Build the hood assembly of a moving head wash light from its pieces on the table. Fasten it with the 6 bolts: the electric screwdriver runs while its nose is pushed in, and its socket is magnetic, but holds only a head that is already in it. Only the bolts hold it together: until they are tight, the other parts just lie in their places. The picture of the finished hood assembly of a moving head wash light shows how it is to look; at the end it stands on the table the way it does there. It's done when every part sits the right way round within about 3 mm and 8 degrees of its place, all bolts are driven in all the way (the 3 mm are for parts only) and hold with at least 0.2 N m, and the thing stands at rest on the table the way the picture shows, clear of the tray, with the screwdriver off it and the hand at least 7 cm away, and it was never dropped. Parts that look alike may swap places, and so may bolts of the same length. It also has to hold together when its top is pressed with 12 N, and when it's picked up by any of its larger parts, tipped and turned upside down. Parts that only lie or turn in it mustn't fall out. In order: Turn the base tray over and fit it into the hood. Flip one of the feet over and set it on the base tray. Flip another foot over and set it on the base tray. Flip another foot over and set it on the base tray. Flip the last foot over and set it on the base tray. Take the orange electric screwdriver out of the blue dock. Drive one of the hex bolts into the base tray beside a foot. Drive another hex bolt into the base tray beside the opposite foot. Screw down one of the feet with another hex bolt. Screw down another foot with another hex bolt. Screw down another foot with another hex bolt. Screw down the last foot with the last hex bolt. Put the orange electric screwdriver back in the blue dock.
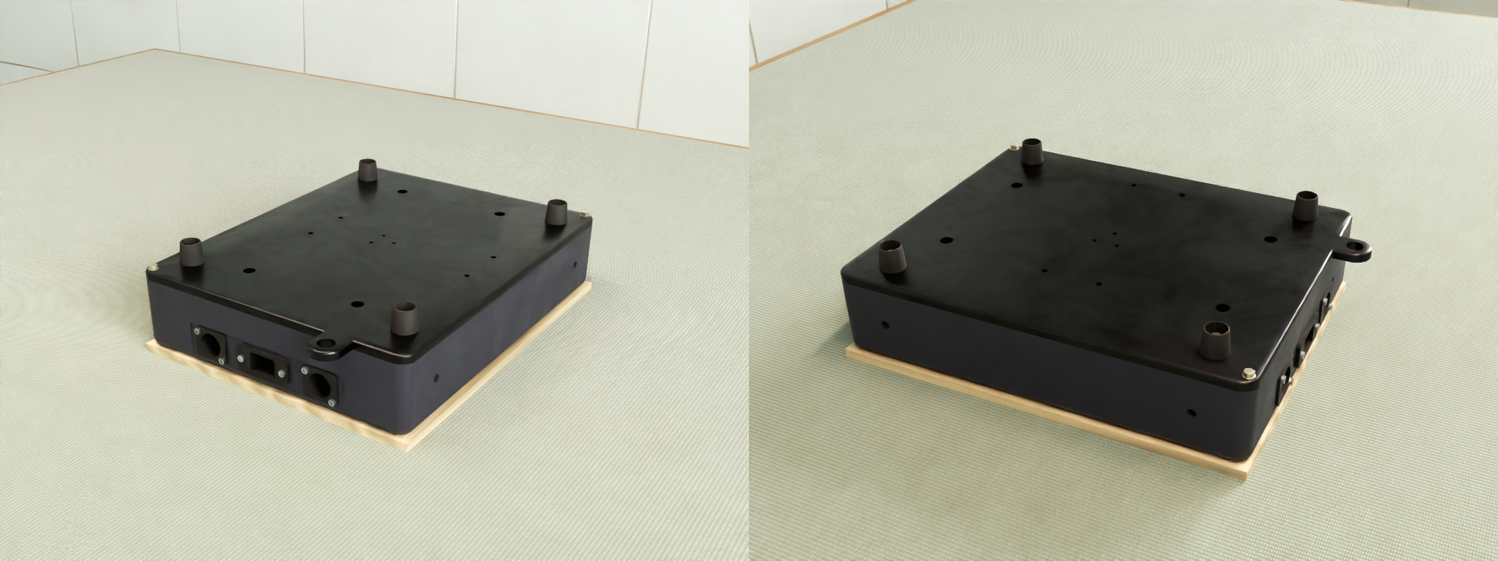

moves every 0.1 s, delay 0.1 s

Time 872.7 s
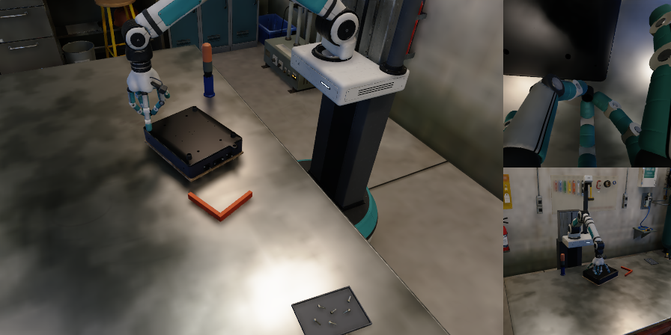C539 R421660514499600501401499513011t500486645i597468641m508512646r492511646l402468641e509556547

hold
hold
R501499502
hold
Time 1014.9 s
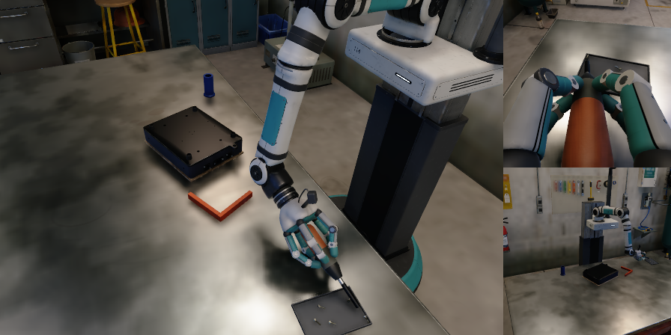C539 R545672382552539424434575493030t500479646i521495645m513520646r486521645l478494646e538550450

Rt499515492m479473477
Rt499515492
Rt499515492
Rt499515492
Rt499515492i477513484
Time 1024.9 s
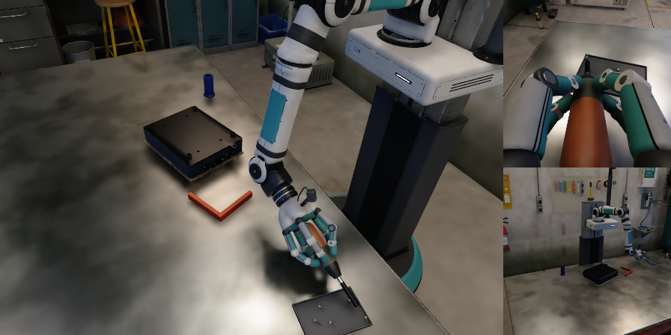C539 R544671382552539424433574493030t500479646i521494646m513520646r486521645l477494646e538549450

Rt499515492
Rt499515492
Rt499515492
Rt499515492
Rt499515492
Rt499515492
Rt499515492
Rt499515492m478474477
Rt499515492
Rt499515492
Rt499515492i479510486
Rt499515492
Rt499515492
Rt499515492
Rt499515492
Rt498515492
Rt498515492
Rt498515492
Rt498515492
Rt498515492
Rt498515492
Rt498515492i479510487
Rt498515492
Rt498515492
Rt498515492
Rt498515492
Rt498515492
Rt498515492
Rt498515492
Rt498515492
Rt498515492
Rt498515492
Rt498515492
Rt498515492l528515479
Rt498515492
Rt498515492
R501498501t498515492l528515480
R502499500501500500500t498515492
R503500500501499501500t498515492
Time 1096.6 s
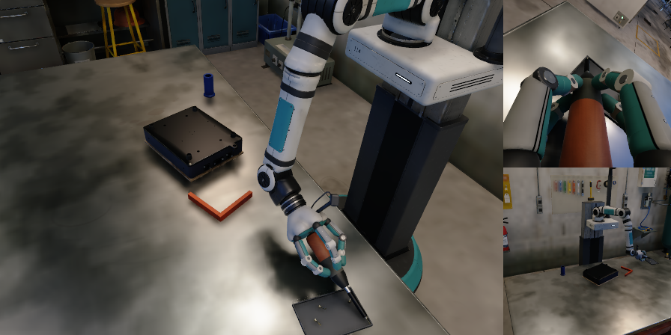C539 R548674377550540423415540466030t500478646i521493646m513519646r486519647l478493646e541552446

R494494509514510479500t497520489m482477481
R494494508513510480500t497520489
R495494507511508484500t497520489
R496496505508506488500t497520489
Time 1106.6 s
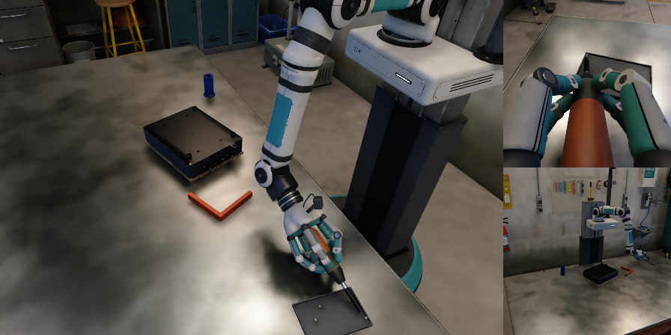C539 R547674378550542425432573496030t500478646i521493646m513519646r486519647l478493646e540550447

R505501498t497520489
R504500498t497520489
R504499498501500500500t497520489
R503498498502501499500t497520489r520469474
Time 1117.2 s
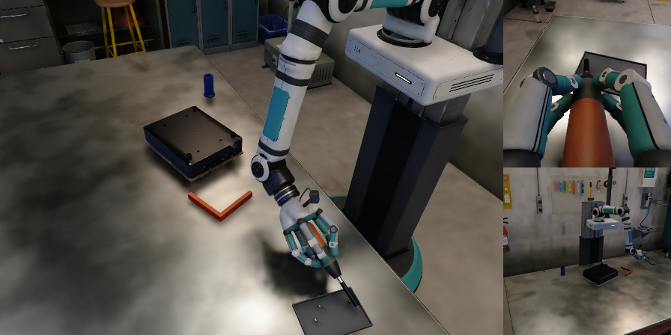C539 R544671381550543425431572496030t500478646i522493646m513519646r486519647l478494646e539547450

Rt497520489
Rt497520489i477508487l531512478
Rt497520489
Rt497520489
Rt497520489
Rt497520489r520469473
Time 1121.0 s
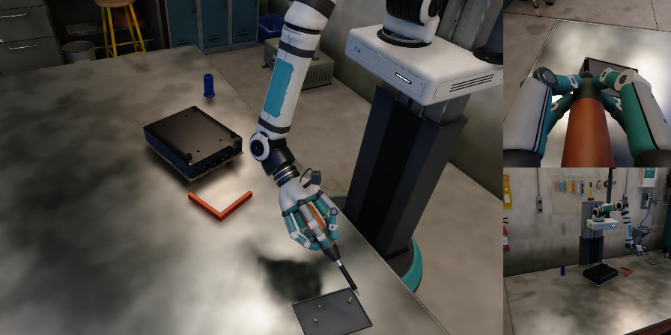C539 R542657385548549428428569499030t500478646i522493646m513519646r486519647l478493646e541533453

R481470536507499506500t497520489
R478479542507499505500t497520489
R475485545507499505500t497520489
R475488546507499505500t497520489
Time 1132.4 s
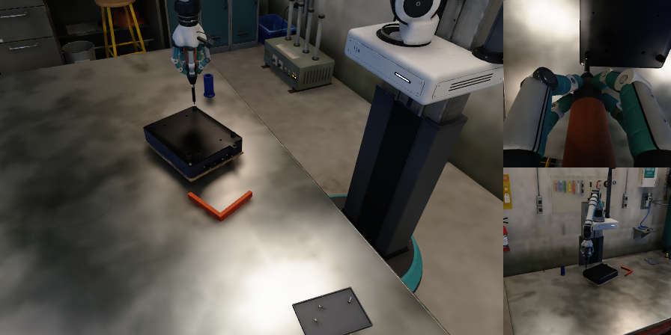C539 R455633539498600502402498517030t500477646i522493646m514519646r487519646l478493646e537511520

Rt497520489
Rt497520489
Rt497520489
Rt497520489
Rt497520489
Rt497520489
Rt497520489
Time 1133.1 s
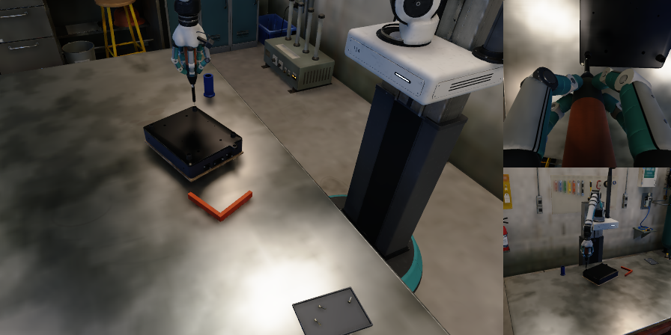C539 R455633539498600502402498517030t500478646i522493646m514519646r487519646l478493646e537511520

Rt497520489
Rt497520489
Rt497520489
Rt497520489
Rt497520489
Rt497520489
Rt497520489
Rt497520489
Rt497520489
Rt497520489
Rt497520489
Rt497520489
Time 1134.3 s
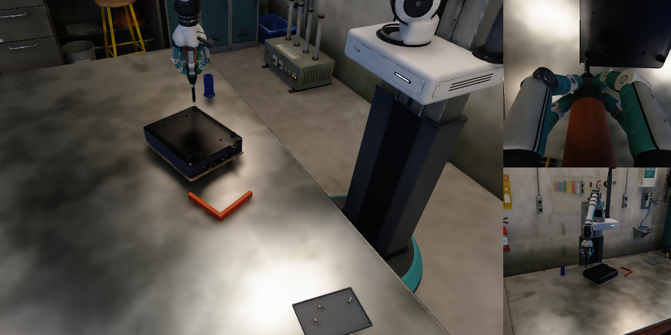C539 R455633539498600502402498517030t500478646i522493646m514519646r487519646l478493646e537511520

Rt497520489
Rt497520489
Rt497520489
Rt497520489r524474477
Rt497520489
Rt497520489
Rt497519489
Rt497519489
Rt497519489
Rt497519489
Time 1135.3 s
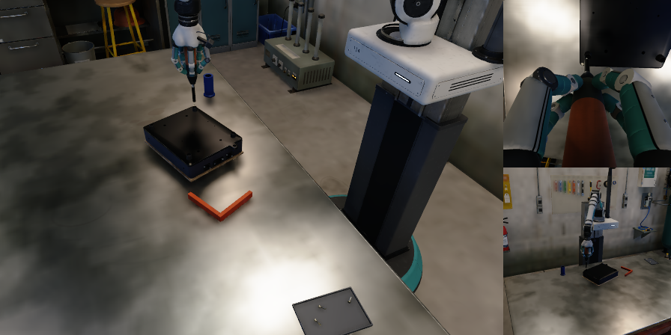C539 R455633539498600502402498517030t500478646i522493646m514519646r487519647l478493646e537511520

Rt497519489m477478479
Rt497519489
Rt497519489
Rt497519489
Rt497519489
Rt497519489
Rt497519489
Rt497519489i473511481
Rt497519489
Rt497519489
Rt497519489
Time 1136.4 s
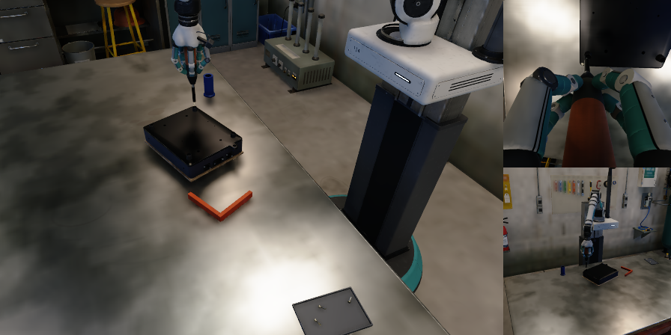C539 R455633539498600502402498517030t500478646i522493646m514519646r486519647l478493646e537511520

Rt497519489
Rt497519489
Rt497519489
Rt497519489
Rt497519489
Rt497519489
Rt497519489
Rt497519490
Rt497519490
Rt497519490l531510480
Rt497519489
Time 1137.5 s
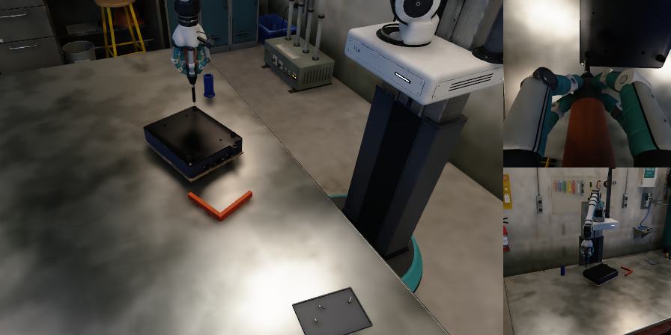C539 R455633539498600502402498517030t500478646i522493646m514519646r486519647l478493646e537511520

Rt497519489l532510479
Rt497519489
Rt497519489l531510479
Rt497519489
Rt497519489
Rt497519489
Rt497519489
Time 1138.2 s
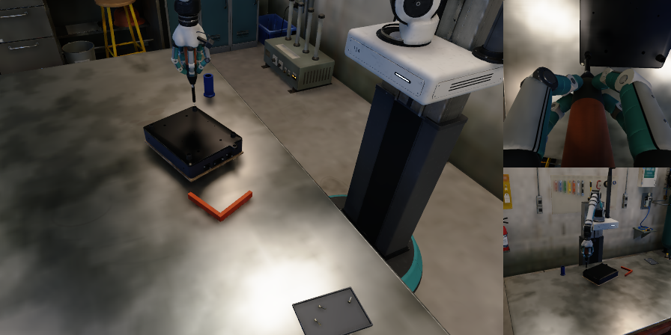C539 R455633539498600502402498517030t500478646i522493646m513519646r486519647l478493646e537511520

Rt497519489m477477479
Rt497519489
Rt497519489
Rt497519490
Rt497519490r525474476
Rt497519489
Rt497519489
Rt497519489
Rt497519489
Rt497519490
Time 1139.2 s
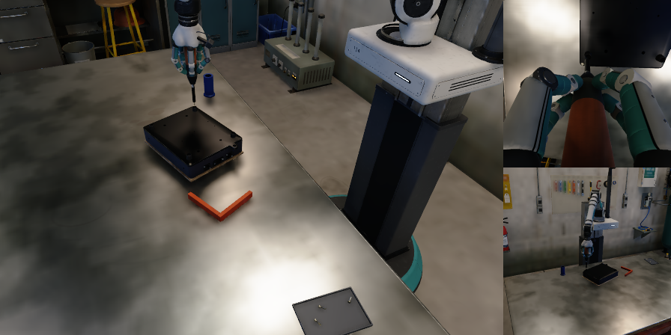C539 R455633539498600502402498517030t500478646i522493646m513519646r487519647l478493646e537511520

Rt497519490l531511479
Rt497519490
Rt497519489
Rt497519489
Rt497519489
Rt497519490
Rt497519490
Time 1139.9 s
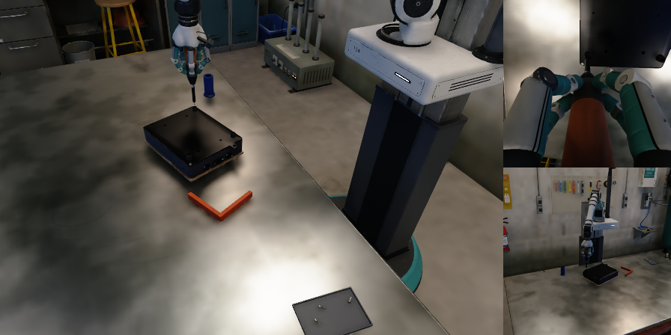C539 R455633539498600502402498517030t500478646i522493646m514519646r487519647l478494646e537511520

Rt497519490
Rt497519490
Rt497519489
Rt497519489
Rt497519490
Rt497519490
Rt497519490
Rt497519490
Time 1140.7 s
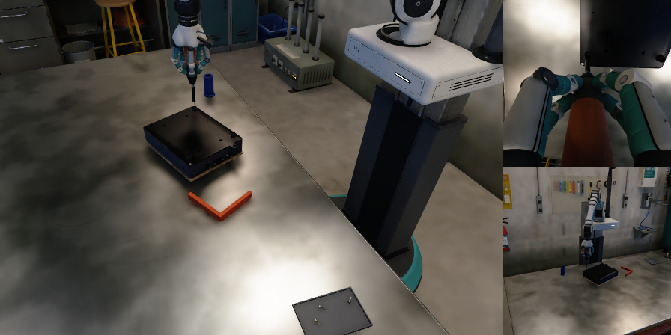C539 R455633539498600502402498517030t500478646i522493646m514519646r487519647l478494646e537511520

Rt497519490
Rt497519490
Rt497519490
Rt497519489
Rt497519489
Rt497519490
Rt497519490
Rt497519490
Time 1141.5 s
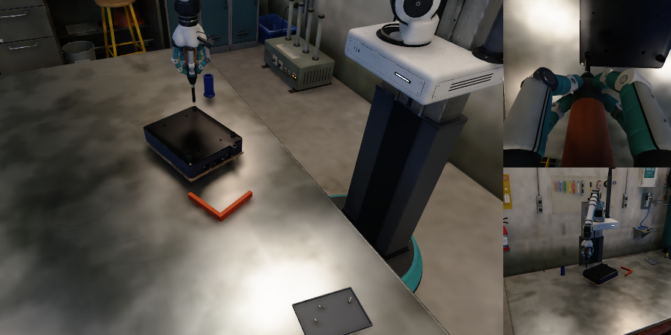C539 R455633539498600502402498517030t500478646i522493646m514519646r487519647l478494646e537511520

Rt497519490
Rt497519490
Rt497519490
Rt497519489r525475476
Rt497519489
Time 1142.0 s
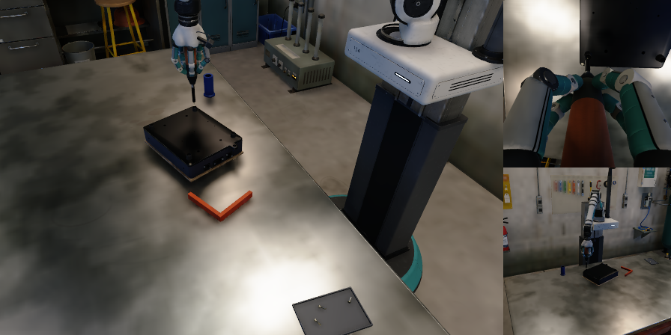C539 R455633539498600502402498517030t500478646i522493646m514519646r487519647l478494646e537511520

Rt497519489
Rt497519489
Rt497519489
Rt497519489
Rt497519489
Rt497519489
Rt497519489
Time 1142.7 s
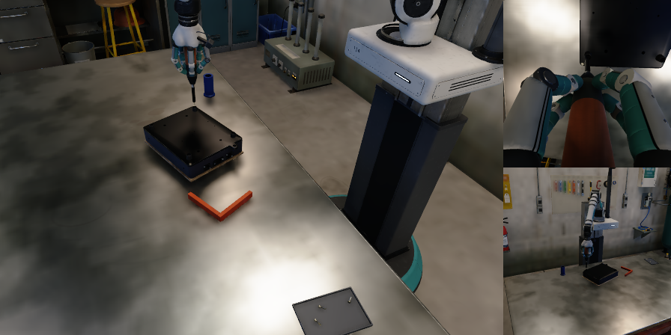C539 R455633539498600502402498517030t500478646i522493646m514519646r487520647l478494646e537511520

Rt497519489
Rt497519489
Rt497519489l532511478
Rt497519489
Rt497519490l531510479
Rt497519490
Rt497519490
Rt497519490
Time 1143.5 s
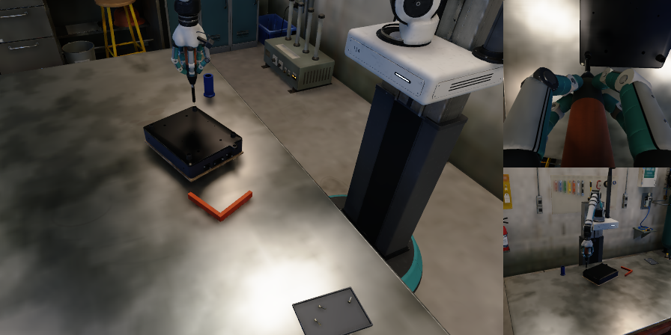C539 R455633539498600502402498517030t500478646i522493646m514519646r487520647l478494646e537511520

Rt497519490r524474477
Rt497519490
Rt497519490
Rt497519489
Rt497519489l531511479
Rt497519489
Rt497519490
Rt497519490i473511481
Rt497519490
Rt497519489
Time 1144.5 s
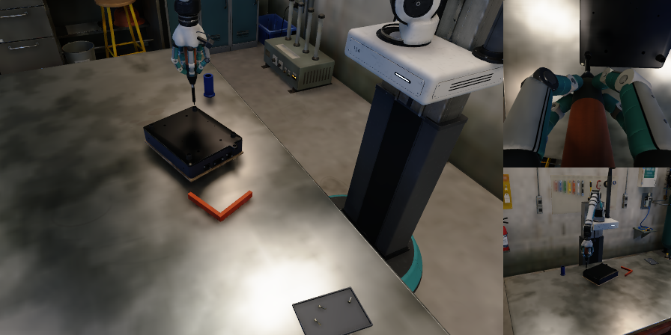C539 R455633539498600502402498517030t500478646i522493646m514519646r487520647l478494646e537511520

Rt497519489
Rt497519489
Rt497519490
Rt497519490
Rt497519490
Rt497519489
Rt497519489
Rt497519489
Rt497519489
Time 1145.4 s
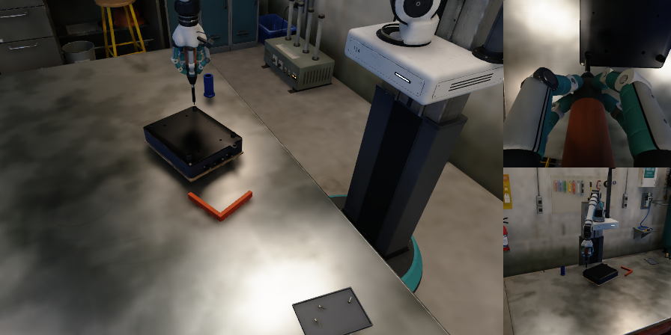C539 R455633539498600502402498517030t500478646i522493646m514519646r487520647l478494646e537511520

Rt497519490
Rt497519490
Rt497519490
Rt497519489
Rt497519489
Rt497519489
Rt497519489
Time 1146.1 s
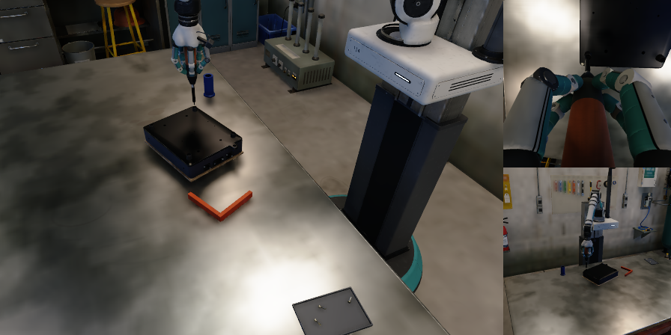C539 R455633539498600502402498517030t500478646i522494646m514519646r487520647l478494646e537511520

Rt497519489
Rt497519489
Rt497519489
Rt497519489
Rt497519489i473512481
Rt497519489
Rt497519489
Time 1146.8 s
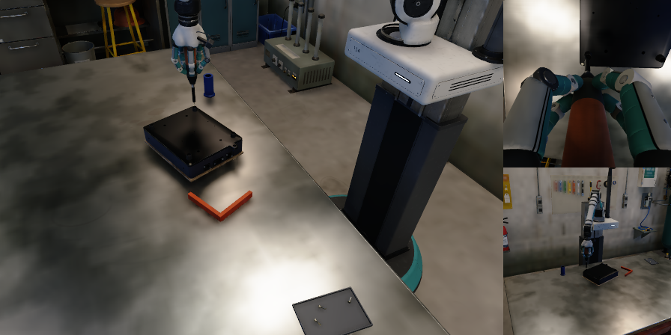C539 R455633539498600502402498517030t500478646i522494646m514519646r487520647l478494646e537511520

Rt497519489
Rt497519489
Rt497519489
Rt497519489r524474476
Rt497519489i473511481
Rt497519489
Rt497519489
Rt497519489
Rt497518489
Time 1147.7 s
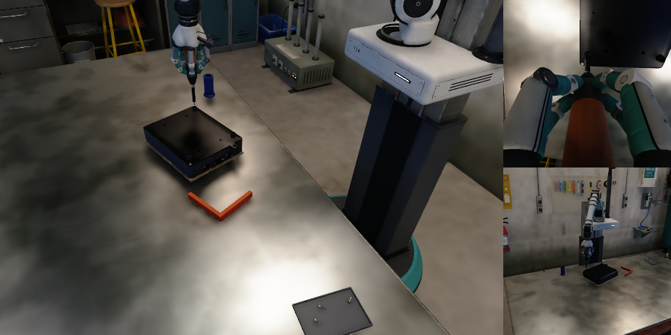C539 R455633539498600502402498517030t500478646i522494646m514519646r487520647l478494646e537511520

Rt497518489
Rt497518490
Rt497518490
Rt497518490
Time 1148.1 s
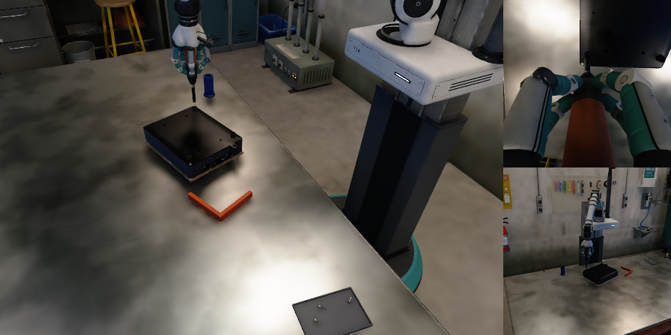C539 R455633539498600502402498517030t500478646i522494646m514519646r487520647l478494646e537511520

Rt497518490
Rt497518490
Rt497518490
Rt497518490
Rt497518490
Rt497518490
Rt497518490
Rt497518490
Rt497518490
Rt497518490
Rt497518490
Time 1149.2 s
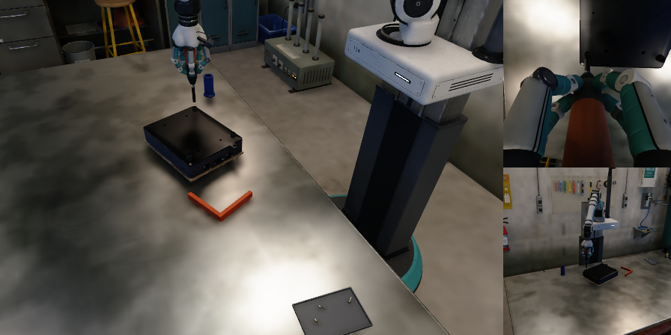C539 R455633539498600502402498517030t500478646i522494646m514519646r487520647l478494646e537511520

Rt497518490
Rt497518490
Rt497518490
Rt497518490
Rt497518490
Rt497518490
Rt497518490
Rt497518490
Rt497518490
Rt497518490
Rt497518490
Rt497518490
Rt497518490
Rt497518490
Rt497518490
Rt497518490
Rt497518490
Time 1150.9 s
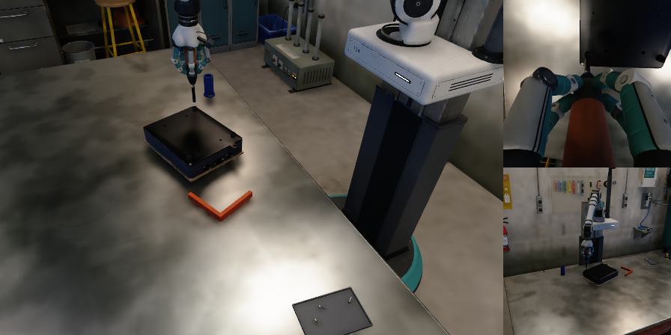C539 R455633539498600502402498517030t500478646i522494646m514519646r487520647l478494646e537511520

Rt497518490m477476478
Rt497518490
Rt497518490
Rt497518490
Rt497518490
Rt497518490
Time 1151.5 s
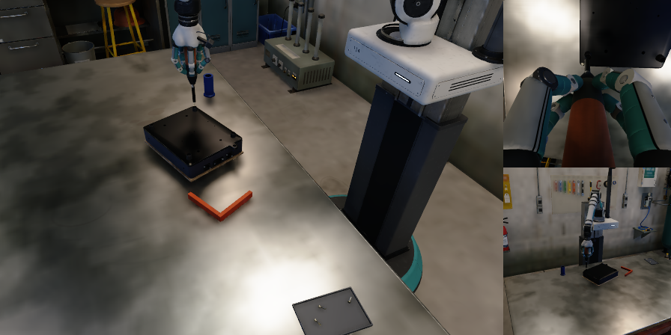C539 R455633539498600502402498517030t500478646i522494646m514519646r487520647l478494646e537511520

Rt497518490
Rt497518490
Rt497518490
Rt497518491
Rt497518491
Rt497518490
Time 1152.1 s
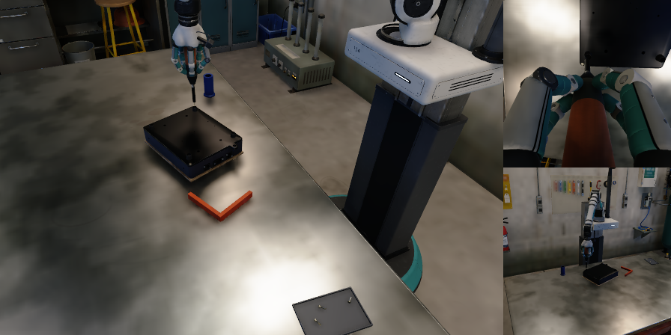C539 R455633539498600502402498517030t500478646i522494646m514519646r487520647l478494646e537511520

Rt497518490
Rt497518490
Rt497518490
Rt497518490
Rt497518490
Rt497518490
Rt497518490
Rt497518490
Rt497518490
Rt497518490
Rt497518490
Rt497518490
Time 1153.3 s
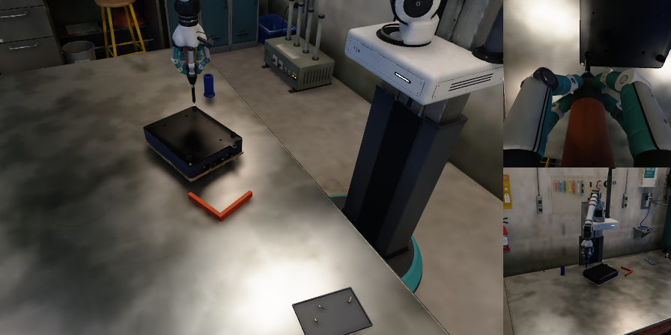C539 R455633539498600502402498517030t500478646i522494646m514519646r487520647l478494646e537511520

Rt497518490
Rt497518490
Rt497518490
Rt497518490
Rt497518490
Rt497518490
Rt497518490
Rt497518490
Rt497518490
Rt497518490
Rt497518490
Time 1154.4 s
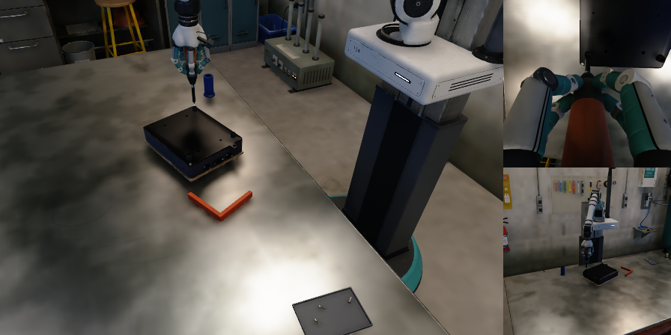C539 R455633539498600502402498517030t500478646i522494646m514519646r487520647l478494646e537511520

Rt497518490
Rt497518490
Rt497518490
Rt497518490
Rt497518490
Rt497518490
Rt497518490
Rt497518490
Rt497518490
Rt497518490
Rt497518490
Rt497518490
Rt497518490
Rt497518490
Rt497518490
Rt497518490i473511482
Rt497518490r523473476
Rt497518490
Rt497518490
Rt497518490r524474476l530511479
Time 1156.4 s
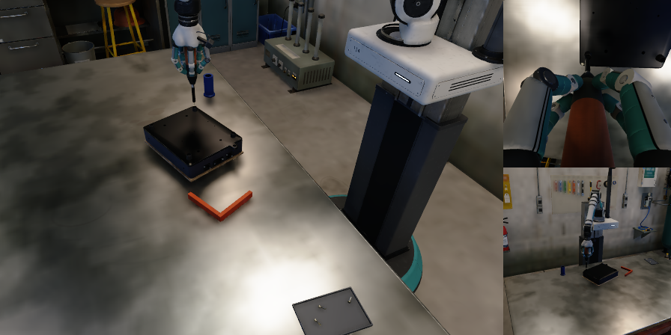C539 R455633539498600502402498517030t500478646i522494646m513519646r486519647l478494646e537511520

Rt497518490
Rt497518490
Rt497518490l531512479
Rt497518490
Rt497518490
Rt497518490l531511479
Rt497518490
Rt497518490
